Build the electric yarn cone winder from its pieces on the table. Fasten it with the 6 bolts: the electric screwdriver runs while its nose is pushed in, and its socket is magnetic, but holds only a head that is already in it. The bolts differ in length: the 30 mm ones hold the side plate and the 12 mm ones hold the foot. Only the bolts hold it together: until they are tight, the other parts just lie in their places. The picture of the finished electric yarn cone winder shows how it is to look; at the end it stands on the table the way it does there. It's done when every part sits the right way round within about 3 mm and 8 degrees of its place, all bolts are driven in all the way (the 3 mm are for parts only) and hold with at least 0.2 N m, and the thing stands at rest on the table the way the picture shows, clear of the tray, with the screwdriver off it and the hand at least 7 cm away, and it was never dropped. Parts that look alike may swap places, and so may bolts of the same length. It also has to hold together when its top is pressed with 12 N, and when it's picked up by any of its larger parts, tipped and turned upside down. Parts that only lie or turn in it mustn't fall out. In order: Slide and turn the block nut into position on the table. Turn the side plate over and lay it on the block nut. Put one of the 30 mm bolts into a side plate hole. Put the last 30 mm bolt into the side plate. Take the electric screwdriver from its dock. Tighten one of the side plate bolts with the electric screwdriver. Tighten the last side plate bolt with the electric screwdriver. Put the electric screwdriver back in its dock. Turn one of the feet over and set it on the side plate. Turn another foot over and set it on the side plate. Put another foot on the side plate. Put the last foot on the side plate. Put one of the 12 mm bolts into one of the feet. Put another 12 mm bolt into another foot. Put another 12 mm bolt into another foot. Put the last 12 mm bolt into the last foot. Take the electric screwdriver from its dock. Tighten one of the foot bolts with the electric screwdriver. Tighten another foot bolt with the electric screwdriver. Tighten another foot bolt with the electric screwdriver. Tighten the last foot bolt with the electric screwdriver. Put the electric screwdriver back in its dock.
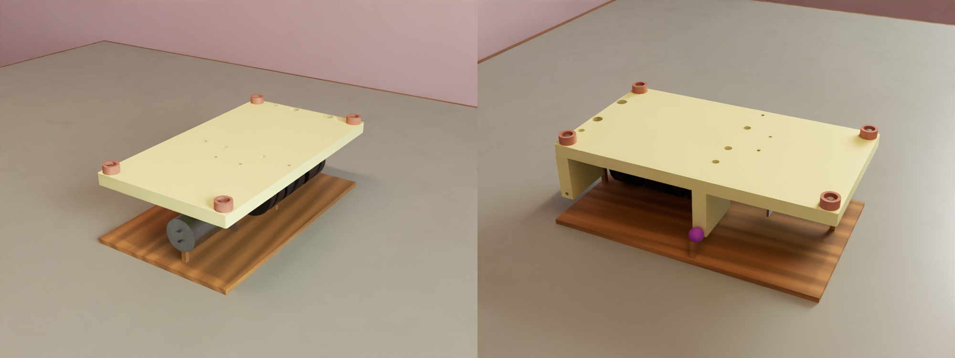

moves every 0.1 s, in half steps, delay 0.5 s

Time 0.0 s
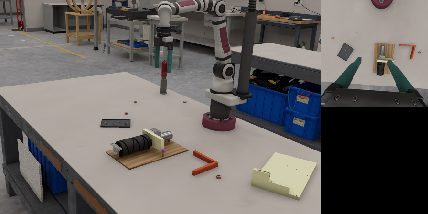C519 R506596654500600501557500418080

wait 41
R499506496
R492524486500504500500
R484544475500508500500
R478560466500510500500
R475570457500510500500
R472578452498512502500
R470582450498512502500
R471580448498512502500
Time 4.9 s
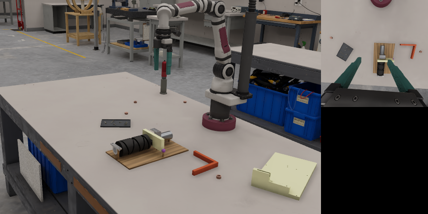C519 R504603650501600501555500416080

R469580446498514502500
R469580446498514502500
R469582446498512502500
R469582446497512504500
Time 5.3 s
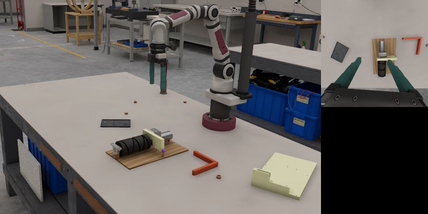C519 R499617642501600501548501413080

R471582444497514504500
R473578446498512502500
R472572452498512502500
R475560461498510502500
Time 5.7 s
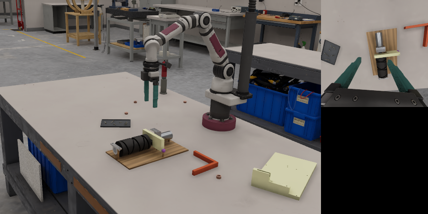C519 R492634631501600501540501408080

R479546470498508502500
R489524484
R495508493
hold
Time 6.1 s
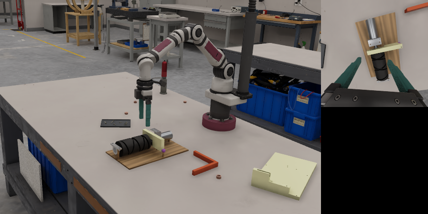C519 R487650620501600501532501405080

hold
hold
hold
hold
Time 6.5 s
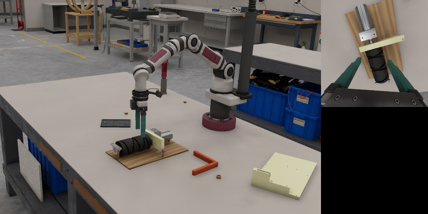C519 R484656617501600501528501404080

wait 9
R500506500
R500520500
R502534498
R502544498
R502548498
R500548498
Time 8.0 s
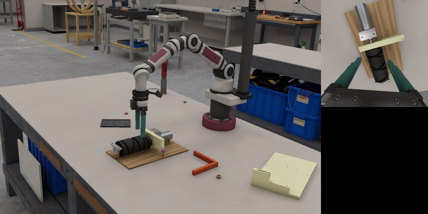C519 R484656616500600500528500404080

R500544498500500502500
R500534498
R500522498
hold
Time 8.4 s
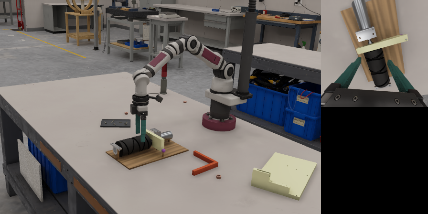C519 R484663616501600501528500404080

R498504500
hold
R500500500
R500498500500500500460
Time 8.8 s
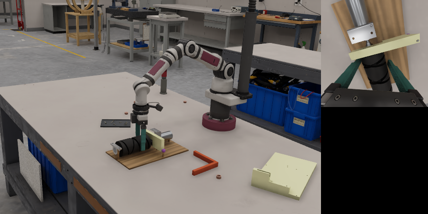C519 R485671616500600501529501404080

R500498500500500500460
R500500500500500500460
R500500500500500500460
R500500500500502500490
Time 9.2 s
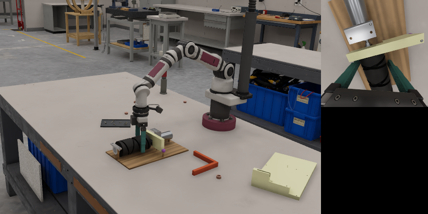C519 R484672616500600500529501404080

R500500500500502500490
R500500500500502500490
hold
hold
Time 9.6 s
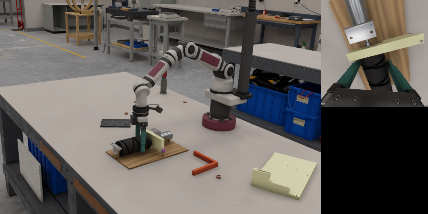C519 R484672616500600501530501405075

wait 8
R500500500500506500500
R498502502500512500500
R497502504500518500500
R495502507500528500500
R494502511500538500500
R494502513498542500500
R497502516500542500500
R497502516500546502500
R497502516500548502500
R499502516500540502500
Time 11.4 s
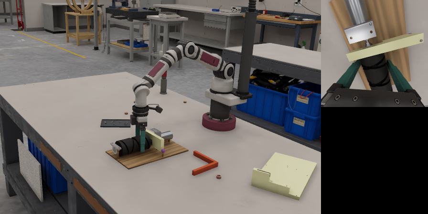C519 R484672616500600500522500402076

R503502519500540502500
R506502521500540502500
R510502522500540502500
R514502525500540502500
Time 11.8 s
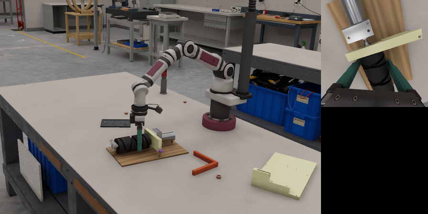C519 R483672619501600501501501400076

R517502528500540500500
R519502532502540500500
R522502534502538500500
R526502537502538500500
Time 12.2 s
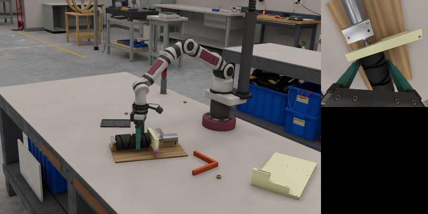C519 R484672624500600500481500402076

R533490541500540500500
R537488541502540498500
R534488539500534500500
R530490536500528500500
